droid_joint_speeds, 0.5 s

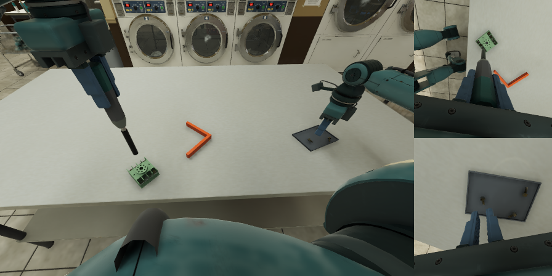R joints 13 85 -13 92 86 -91 156, 377 -539 67, 0 1 -100, 46 -89 -1, 13. L joints 117 27 -87 95 -63 101 141, 412 76 299, -1 -2 -100, 94 -35 0, 28. Torso joints 286. Base. Head -17 46. Camera 106 -24 455, 66 -21 -72, -30 -95 0

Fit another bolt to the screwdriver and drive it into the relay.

[-0.06, -0.02, -0.03, -0.02, -0.02, 0.09, 0.02, 0.88, 0.00, 0.00, 0.00, 0.00, 0.00, 0.00, 0.00, 1.00, 0.000, 0.000, 0.000, 0.000, 0.00, 0.00]
